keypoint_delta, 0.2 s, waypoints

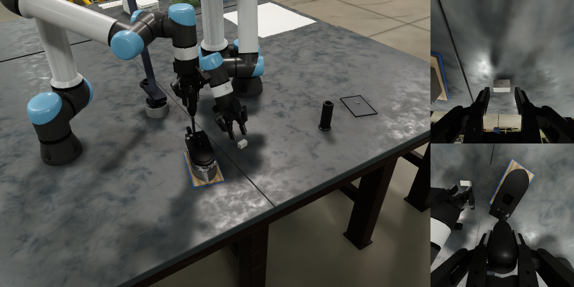R -114 628 1046, -1 100 -1, -72 -1 -70, 35. L 41 814 1095, 30 88 -37, 77 0 64, 45. Camera 865, -3 62 78, 100 5 0

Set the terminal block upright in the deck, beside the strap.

R500490500475500475525500525 L500500500
